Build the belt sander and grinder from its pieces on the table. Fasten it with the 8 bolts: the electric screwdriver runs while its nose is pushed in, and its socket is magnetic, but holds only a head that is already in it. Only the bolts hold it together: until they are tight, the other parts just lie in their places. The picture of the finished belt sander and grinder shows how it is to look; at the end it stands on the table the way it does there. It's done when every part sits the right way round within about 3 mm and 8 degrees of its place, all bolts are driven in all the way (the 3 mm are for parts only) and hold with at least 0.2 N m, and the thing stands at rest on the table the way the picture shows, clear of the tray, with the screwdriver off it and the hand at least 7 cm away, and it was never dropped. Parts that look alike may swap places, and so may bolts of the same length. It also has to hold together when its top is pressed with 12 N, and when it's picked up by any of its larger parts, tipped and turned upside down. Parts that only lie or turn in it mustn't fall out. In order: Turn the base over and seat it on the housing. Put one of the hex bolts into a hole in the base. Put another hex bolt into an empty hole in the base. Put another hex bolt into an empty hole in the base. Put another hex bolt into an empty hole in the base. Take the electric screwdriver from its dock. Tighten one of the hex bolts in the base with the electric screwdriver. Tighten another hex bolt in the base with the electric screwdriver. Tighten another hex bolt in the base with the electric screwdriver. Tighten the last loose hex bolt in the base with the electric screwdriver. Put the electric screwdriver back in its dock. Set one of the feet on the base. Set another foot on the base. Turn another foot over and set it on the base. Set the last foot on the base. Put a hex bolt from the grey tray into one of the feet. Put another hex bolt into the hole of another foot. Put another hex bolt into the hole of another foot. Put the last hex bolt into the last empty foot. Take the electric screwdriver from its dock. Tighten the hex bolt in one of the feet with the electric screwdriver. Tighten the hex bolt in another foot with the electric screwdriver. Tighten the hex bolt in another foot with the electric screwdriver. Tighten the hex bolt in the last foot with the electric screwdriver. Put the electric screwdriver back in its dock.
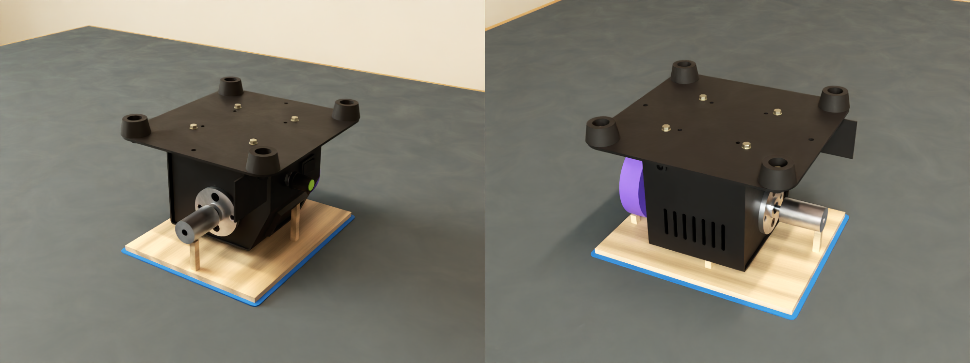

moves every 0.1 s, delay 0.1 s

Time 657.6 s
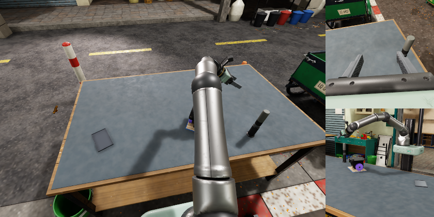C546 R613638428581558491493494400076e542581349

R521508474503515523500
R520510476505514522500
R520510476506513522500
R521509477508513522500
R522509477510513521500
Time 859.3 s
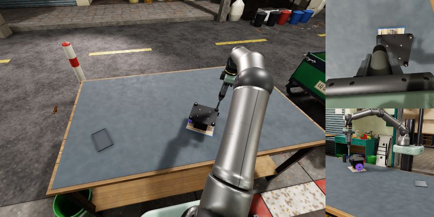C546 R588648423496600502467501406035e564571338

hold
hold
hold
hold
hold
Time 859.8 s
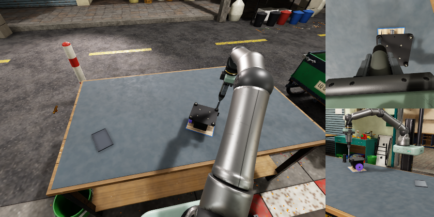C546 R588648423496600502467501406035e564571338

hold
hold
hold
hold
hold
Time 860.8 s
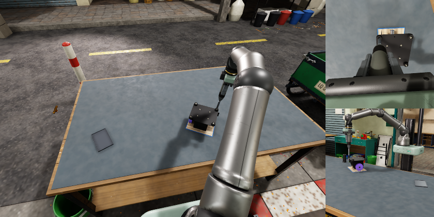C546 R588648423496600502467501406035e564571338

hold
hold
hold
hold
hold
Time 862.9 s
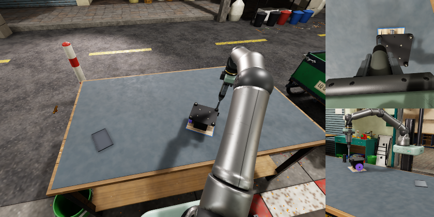C546 R588648423496600502467501406035e564571338

hold
hold
hold
hold
hold
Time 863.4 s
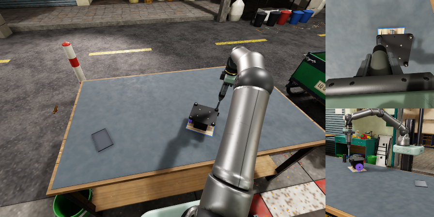C546 R588648423496600502467501406035e564571338

hold
hold
hold
hold
hold
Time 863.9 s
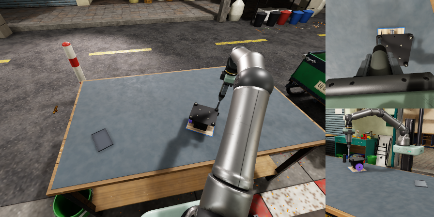C546 R588648423496600502467501406035e564571338

hold
hold
R500499501
R500499501499500500500
R499499501
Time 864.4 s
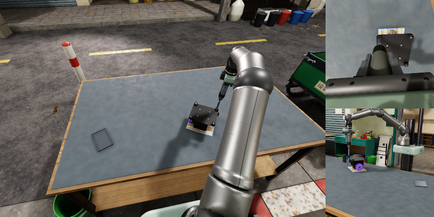C546 R588648423496600502467500406035e564572338

hold
R500498500500500499500
hold
hold
R500499500
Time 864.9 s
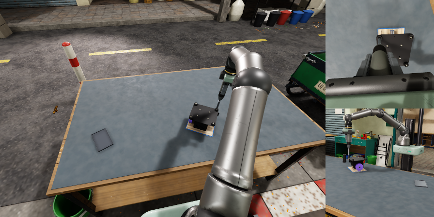C546 R588648423497600501467500406035e563572338

hold
hold
hold
hold
hold
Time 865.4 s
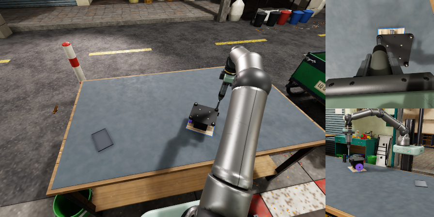C546 R588648424497600501467500406035e563572338

hold
hold
R500499499
hold
R499498498501500499500
hold
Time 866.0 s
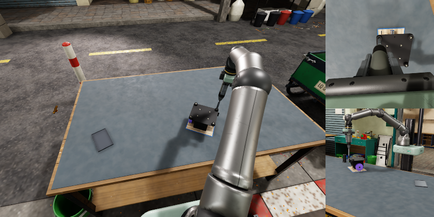C546 R588648423497600502467501406035e563571338

hold
hold
hold
hold
hold
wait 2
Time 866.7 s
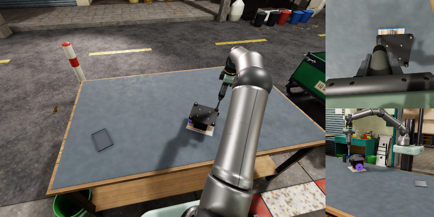C546 R587648423498600502467501406035e563570338

hold
hold
hold
hold
R500499501
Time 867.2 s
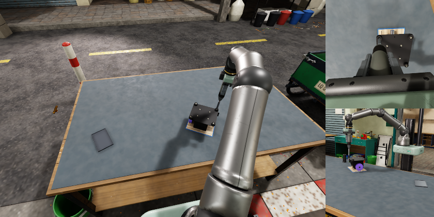C546 R587648423498600502467501406035e563570338

R500499501499500500500
R500499501
hold
hold
hold
hold
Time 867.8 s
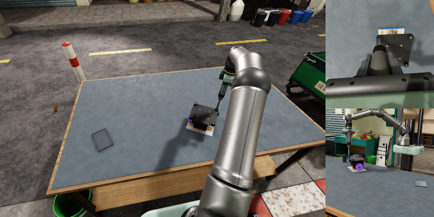C546 R588648423498600501467501406035e563572338

hold
hold
hold
hold
hold
hold
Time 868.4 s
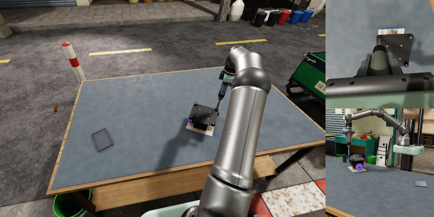C546 R588648423498600501467501406035e563572338

hold
hold
hold
hold
hold
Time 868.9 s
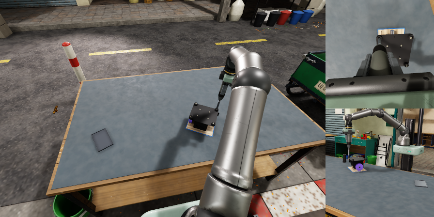C546 R588648423498600501467501406035e563572338

hold
hold
hold
hold
hold
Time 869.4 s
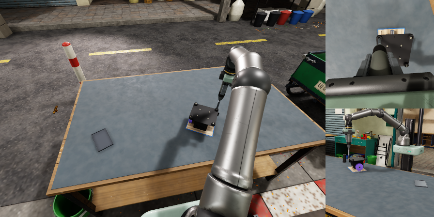C546 R588648423498600501467501406035e563572338

hold
hold
hold
hold
hold
hold
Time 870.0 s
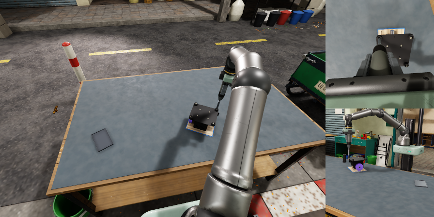C546 R588648423498600501467501406035e563572338

hold
hold
hold
hold
hold
hold
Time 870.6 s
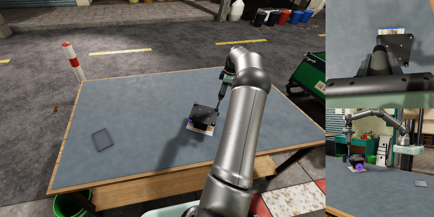C546 R588648423498600501467501406035e563572338

hold
hold
hold
hold
hold
hold
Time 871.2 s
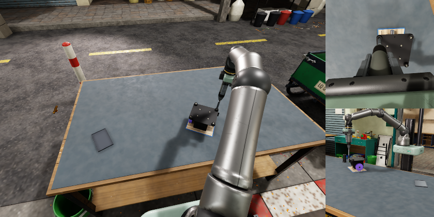C546 R588648423498600501467501406035e563572338

hold
hold
hold
hold
hold
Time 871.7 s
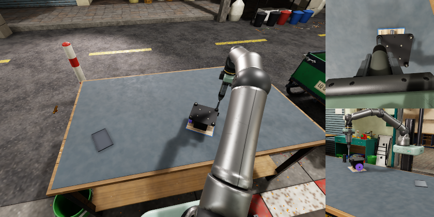C546 R588648423498600501467501406035e563572338

hold
hold
hold
hold
hold
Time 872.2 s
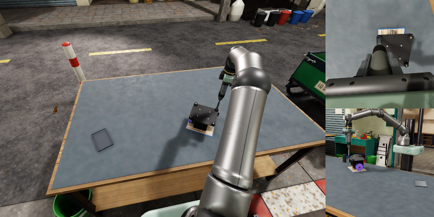C546 R588648423498600501467501406035e563572338

hold
hold
hold
hold
hold
hold
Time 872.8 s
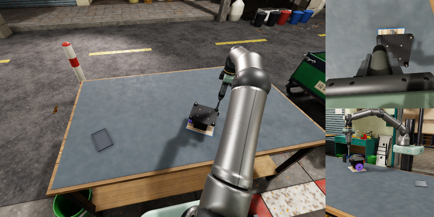C546 R588648423498600501467501406035e563572338

hold
hold
hold
hold
hold
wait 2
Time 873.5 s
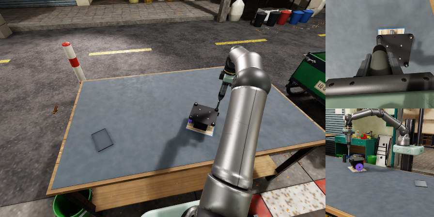C546 R588648423498600501467501406035e563572338

hold
hold
hold
hold
hold
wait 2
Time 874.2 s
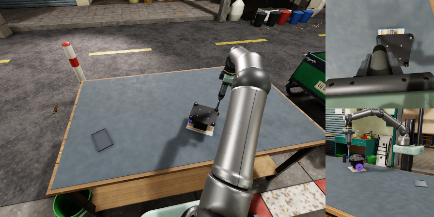C546 R588648423498600501467501406035e563572338

R500499500
R500500500
hold
R500500500
R500500500
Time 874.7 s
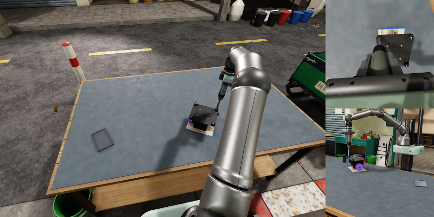C546 R588648423498600501467501406035e563572339

R500501500
hold
R500500499
R500500500
R500501500
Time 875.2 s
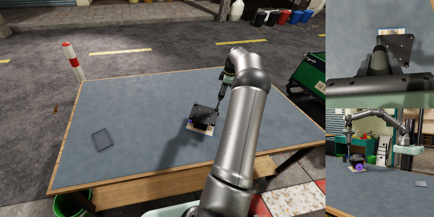C546 R588649424498600501467501406035e563572339

hold
R500502500
R500503500
hold
R500498500
hold
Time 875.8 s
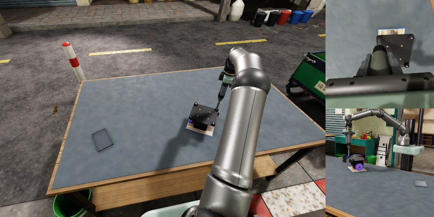C546 R588649424498600501467501406035e563572339

hold
hold
hold
hold
hold
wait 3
